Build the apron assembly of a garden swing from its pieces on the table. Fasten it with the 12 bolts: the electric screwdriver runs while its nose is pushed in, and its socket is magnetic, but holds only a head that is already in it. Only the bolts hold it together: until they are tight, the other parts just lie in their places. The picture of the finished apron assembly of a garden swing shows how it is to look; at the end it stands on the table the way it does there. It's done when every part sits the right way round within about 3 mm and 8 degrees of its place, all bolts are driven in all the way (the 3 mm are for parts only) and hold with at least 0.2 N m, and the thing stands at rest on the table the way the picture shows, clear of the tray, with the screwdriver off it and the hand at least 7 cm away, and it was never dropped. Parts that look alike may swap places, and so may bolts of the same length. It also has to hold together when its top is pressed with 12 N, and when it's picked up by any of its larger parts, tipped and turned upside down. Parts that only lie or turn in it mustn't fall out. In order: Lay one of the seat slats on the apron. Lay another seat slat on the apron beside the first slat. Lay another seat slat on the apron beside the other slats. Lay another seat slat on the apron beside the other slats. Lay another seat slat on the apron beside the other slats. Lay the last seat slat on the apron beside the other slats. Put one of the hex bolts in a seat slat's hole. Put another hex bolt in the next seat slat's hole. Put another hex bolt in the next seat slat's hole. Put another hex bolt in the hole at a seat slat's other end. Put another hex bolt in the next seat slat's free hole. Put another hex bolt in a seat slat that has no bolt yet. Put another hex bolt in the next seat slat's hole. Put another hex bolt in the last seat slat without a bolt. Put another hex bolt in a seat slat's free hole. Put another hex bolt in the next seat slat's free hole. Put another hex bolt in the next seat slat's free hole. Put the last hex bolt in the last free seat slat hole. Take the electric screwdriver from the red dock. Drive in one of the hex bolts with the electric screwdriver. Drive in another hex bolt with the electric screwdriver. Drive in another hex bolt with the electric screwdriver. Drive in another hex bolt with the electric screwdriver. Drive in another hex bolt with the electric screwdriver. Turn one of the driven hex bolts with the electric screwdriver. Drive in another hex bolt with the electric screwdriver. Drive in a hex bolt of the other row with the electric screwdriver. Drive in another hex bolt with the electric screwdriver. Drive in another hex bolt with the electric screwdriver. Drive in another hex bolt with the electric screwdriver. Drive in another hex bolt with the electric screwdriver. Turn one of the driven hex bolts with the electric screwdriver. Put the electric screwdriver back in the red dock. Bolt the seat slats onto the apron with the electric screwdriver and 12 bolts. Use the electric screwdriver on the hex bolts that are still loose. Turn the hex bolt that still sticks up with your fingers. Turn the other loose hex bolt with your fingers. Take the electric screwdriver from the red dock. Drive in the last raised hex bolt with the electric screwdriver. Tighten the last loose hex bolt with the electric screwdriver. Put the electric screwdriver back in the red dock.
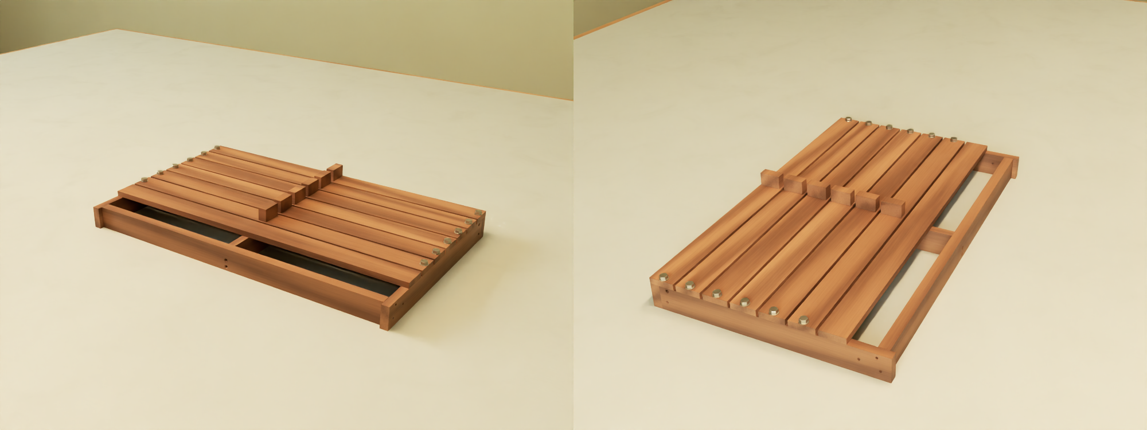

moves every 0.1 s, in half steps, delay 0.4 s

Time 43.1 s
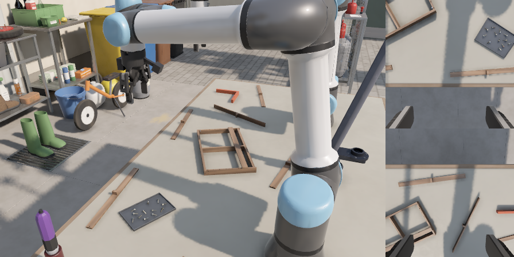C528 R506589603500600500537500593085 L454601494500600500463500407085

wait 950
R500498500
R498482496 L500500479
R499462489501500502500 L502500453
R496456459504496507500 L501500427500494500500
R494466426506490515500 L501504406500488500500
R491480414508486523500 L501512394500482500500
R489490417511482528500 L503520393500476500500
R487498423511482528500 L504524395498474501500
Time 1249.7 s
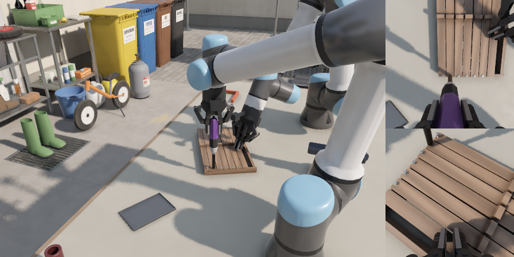C528 R542662519465590473438500578009 L516628488500600499600500509028

hold
hold
L500512500
hold
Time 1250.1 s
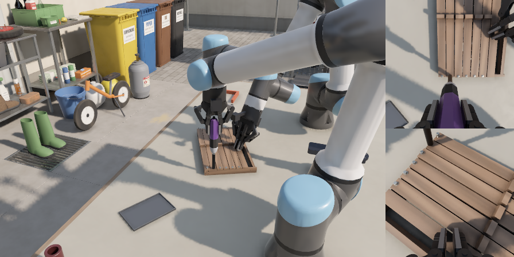C528 R542662519465590473438500578009 L516628488500600499600500509028

hold
hold
hold
hold
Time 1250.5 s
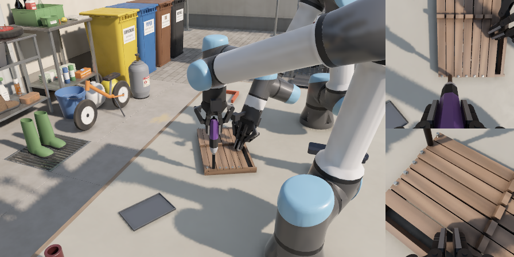C528 R542662519465590473438500578009 L516629488500600499600500509028

L502512499
hold
hold
hold
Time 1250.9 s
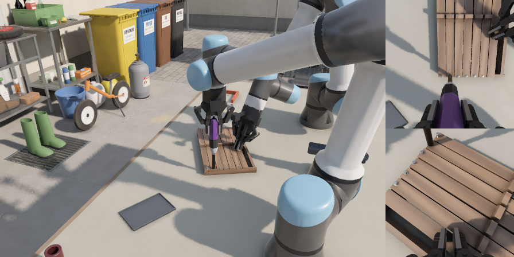C528 R542662519465590473438500578009 L516629488500600499600500509028

hold
L500512500
hold
hold
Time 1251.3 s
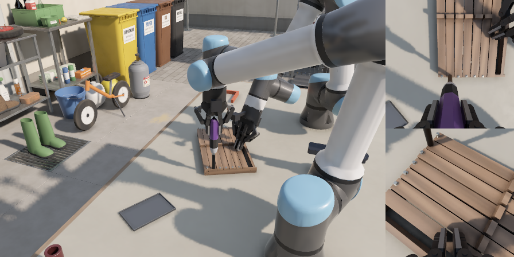C528 R542662519465590473438500578009 L516629488500600499600500509028

hold
hold
hold
hold
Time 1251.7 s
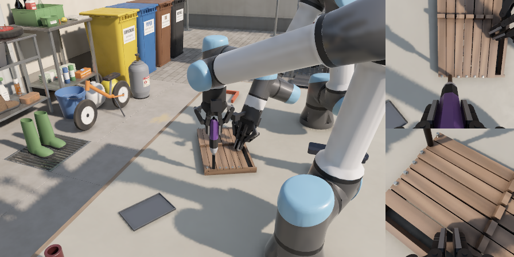C528 R542662519465590473438500578009 L516629488500600499600500509028

hold
hold
hold
hold
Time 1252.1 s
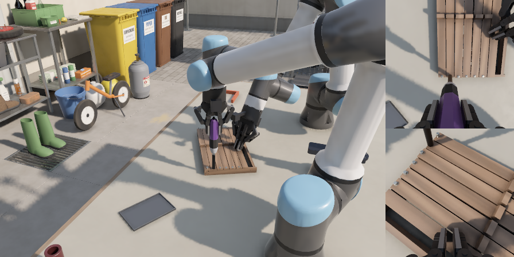C528 R542662519465590473438500578009 L516629488500600499600500509028

hold
hold
hold
hold
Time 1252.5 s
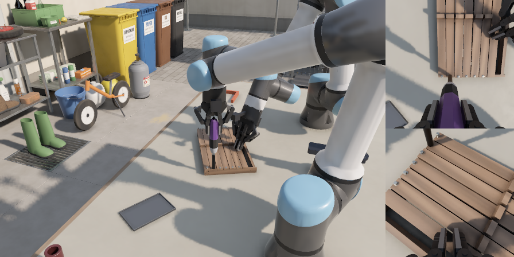C528 R542662519465590473438500578009 L516629488500600499600500509028

hold
hold
hold
hold
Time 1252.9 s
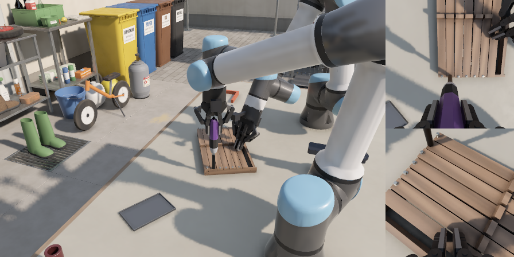C528 R542662519465590473438500578009 L516629488500600499600500509028

hold
hold
hold
hold
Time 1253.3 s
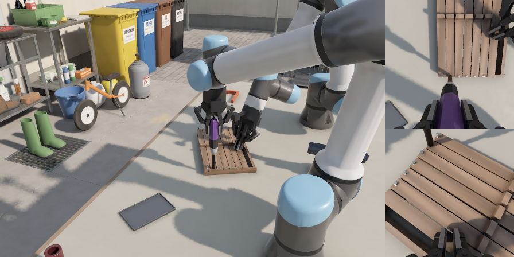C528 R542662519465590473438500578009 L516629488500600499600500509028

hold
hold
hold
hold
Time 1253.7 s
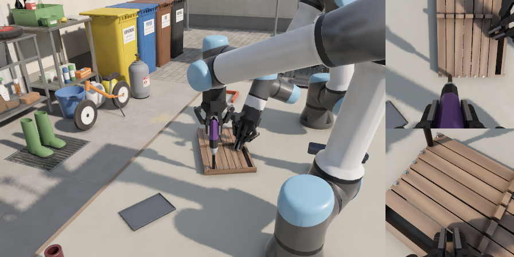C528 R542662519465590473438500578009 L516629488500600499600500509028

hold
hold
hold
hold
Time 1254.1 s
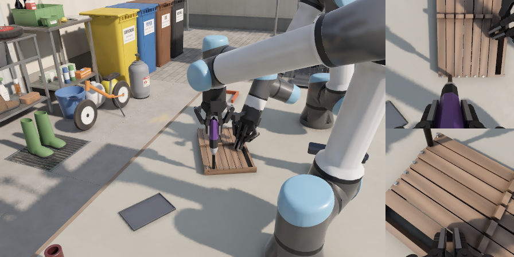C528 R542662519465590473438500578009 L516629488500600499600500509028

hold
hold
L502504499
L502488499
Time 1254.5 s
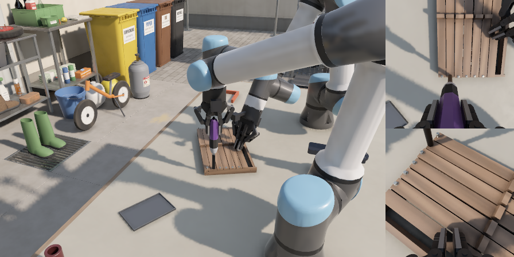C528 R542662519465590473438500578009 L516629488500600499600500509028

L500476500
L500470500
L499470498
L500478496
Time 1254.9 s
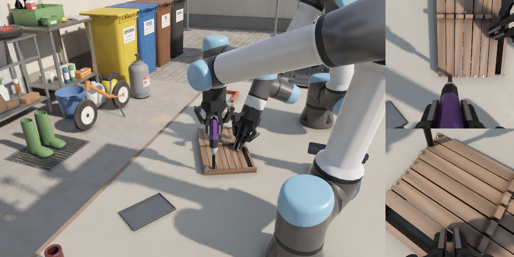C528 R542662519465590473438500578009 L516628488500600500600500509028

L501488493
L501496490
L501498493
L501498497
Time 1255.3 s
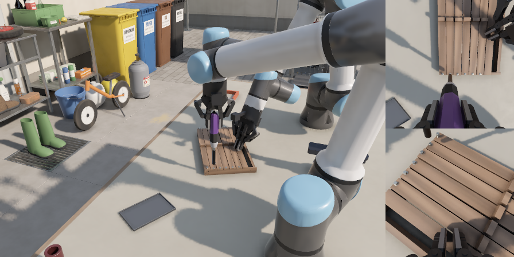C528 R542662519465590473438500578009 L516622488500600500600500509028

hold
hold
hold
hold
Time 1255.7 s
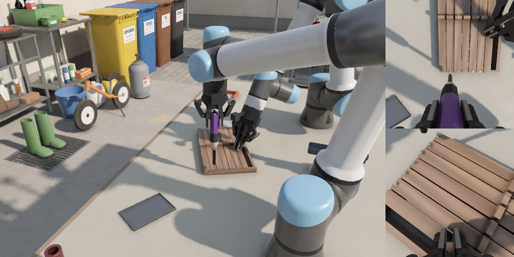C528 R542662519465590473438500578009 L516622486500600500600500509028

hold
hold
hold
hold
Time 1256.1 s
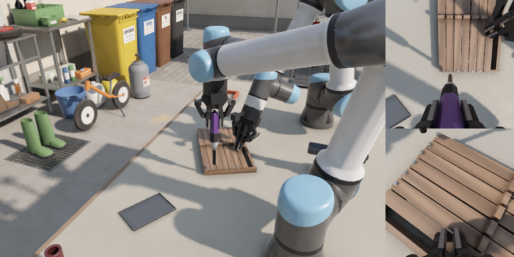C528 R542662519465590473438500578009 L516622486500600500600500509028

hold
hold
hold
hold
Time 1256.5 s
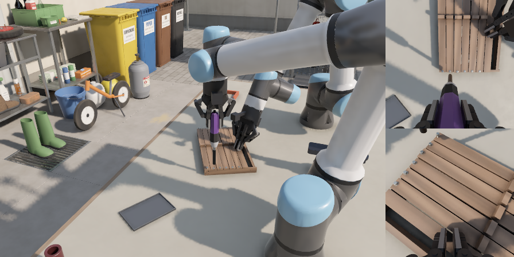C528 R542662519465590473438500578009 L516622486500600500600500509028

hold
hold
hold
hold
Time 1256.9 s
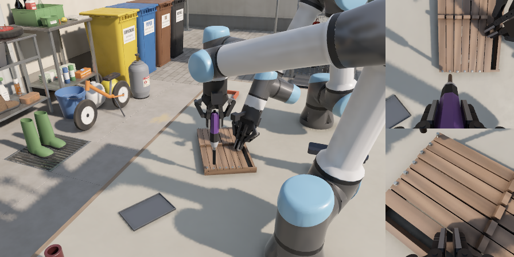C528 R542662519465590473438500578009 L516622486500600500600500509028

hold
hold
hold
hold
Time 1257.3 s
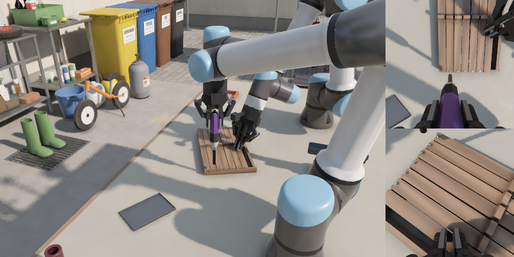C528 R542662519465590473438500578009 L516622486500600500600500509028

hold
hold
hold
hold
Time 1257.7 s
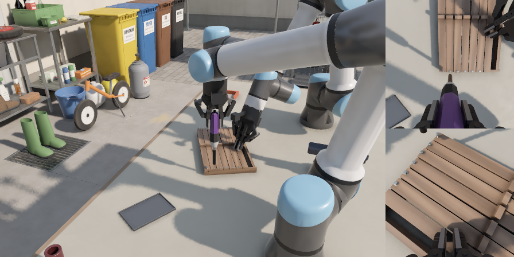C528 R542662519465590473438500578009 L516622486500600500600500509028

hold
hold
hold
hold
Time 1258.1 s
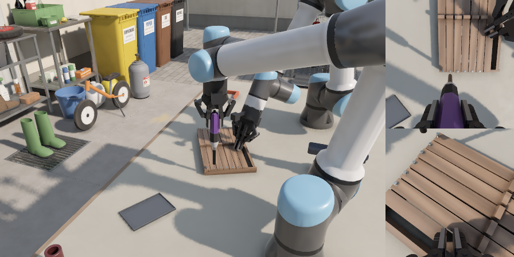C528 R542662519465590473438500578009 L516622486500600500600500509028

hold
hold
hold
hold
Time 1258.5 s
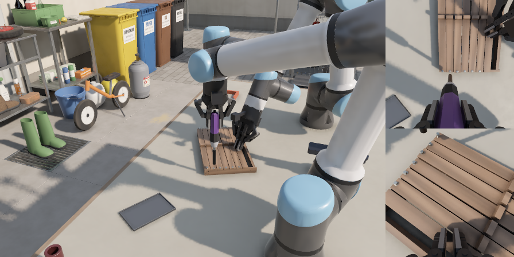C528 R542662519465590473438500578009 L516622486500600500600500509028

hold
hold
hold
hold
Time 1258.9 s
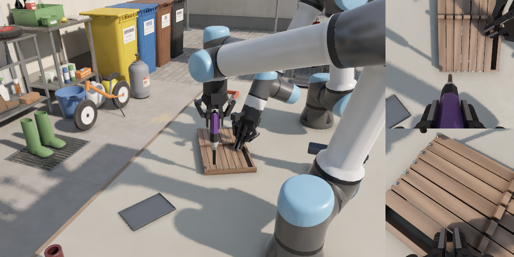C528 R542662519465590473438500578009 L516622486500600500600500509028

hold
hold
hold
hold
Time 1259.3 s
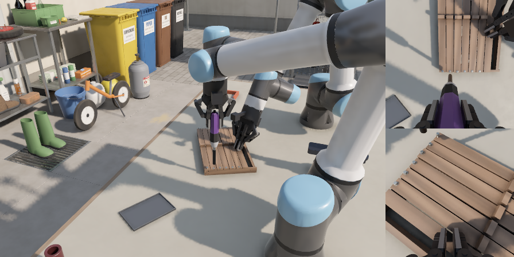C528 R542662519465590473438500578009 L516622486500600500600500509028

hold
hold
hold
hold
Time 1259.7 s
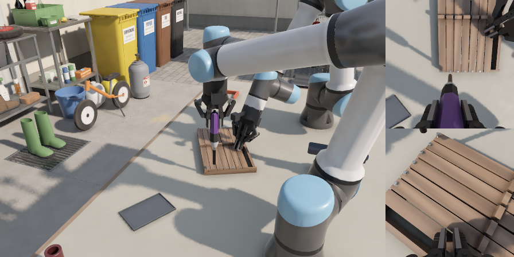C528 R542662519465590473438500578009 L516622486500600500600500509028

hold
L499502503
L498510505
L499514507
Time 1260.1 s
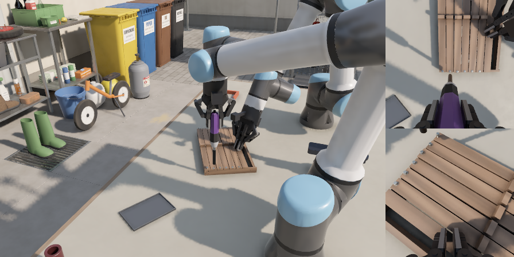C528 R542662519465590473438500578009 L516622486500600500600500509028

L499514507
L498510505
L499506503
L500502500
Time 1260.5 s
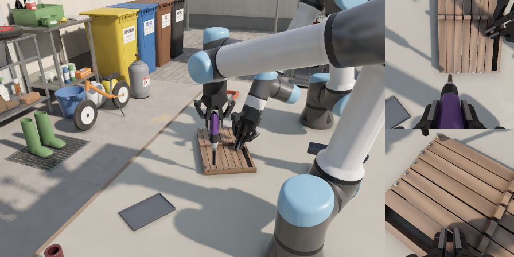C528 R542662519465590473438500578009 L516624487500600500600500509028

hold
hold
hold
hold
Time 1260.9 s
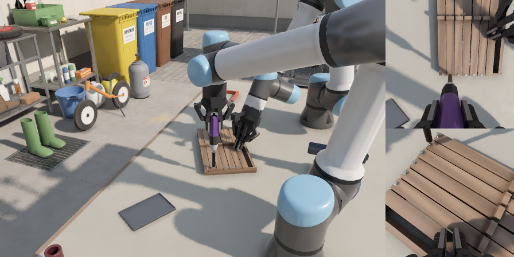C528 R542662519465590473438500578009 L516626488500600500600500509028

hold
hold
hold
hold
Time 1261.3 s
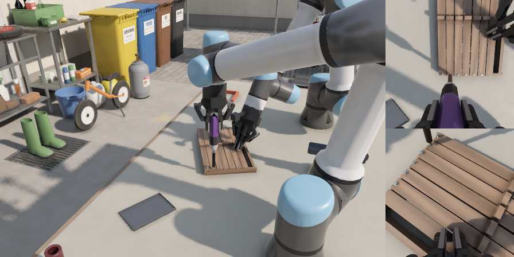C528 R542662519465590473438500578009 L516626488500600500600500509028

hold
hold
hold
hold
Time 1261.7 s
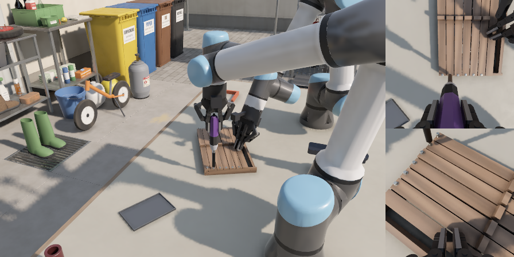C528 R542662519465590473438500578009 L516626488500600500600500509028

hold
hold
hold
hold
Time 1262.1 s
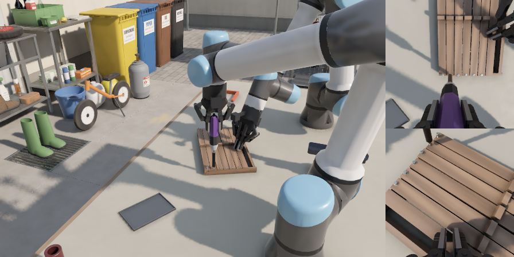C528 R542662519465590473438500578009 L516626488500600500600500509028

hold
hold
hold
hold
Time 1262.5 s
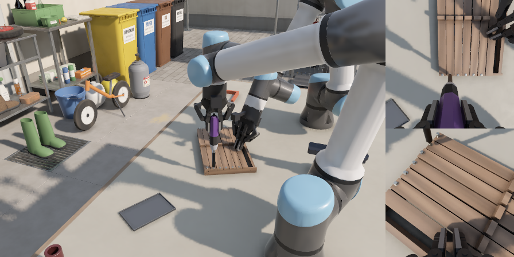C528 R542662519465590473438500578009 L516626488500600500600500509028

hold
hold
hold
hold
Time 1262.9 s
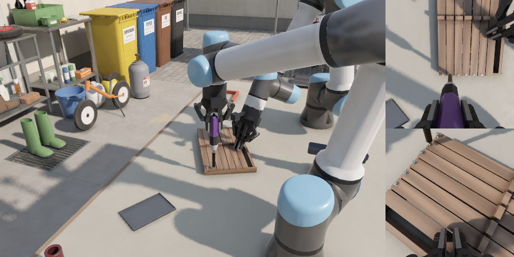C528 R542662519465590473438500578009 L516626488500600500600500509028

hold
hold
hold
hold
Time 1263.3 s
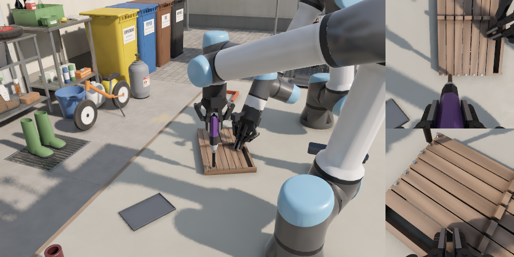C528 R542662519465590473438500578009 L516626488500600500600500509028

hold
L501500502
L501502502
L501504502
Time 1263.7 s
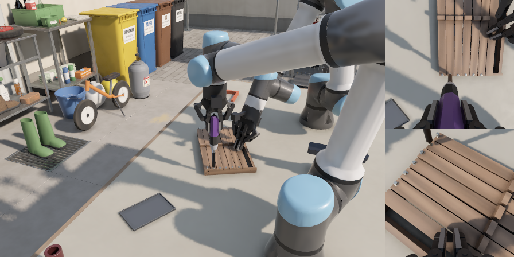C528 R542662519465590473438500578009 L516626488500600500600500509028

L500506500
L500506500
L498506501
L500504500
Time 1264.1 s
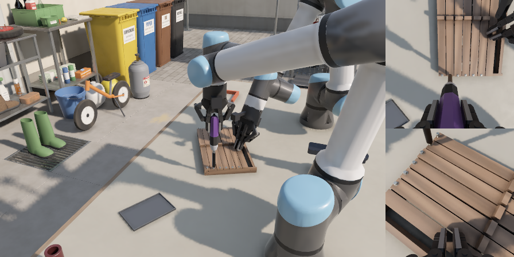C528 R542662519465590473438500578009 L516626488500600500600500509028

L500504500
hold
L498502501
hold
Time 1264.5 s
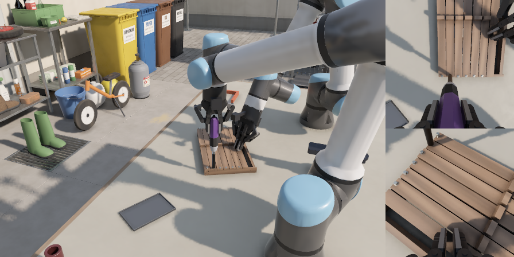C528 R542662519465590473438500578009 L516627489500600500600500509028

hold
hold
hold
hold
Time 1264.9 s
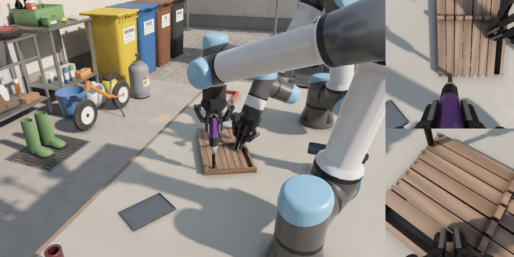C528 R542662519465590473438500578009 L516627489500600500600500509028

hold
hold
hold
hold
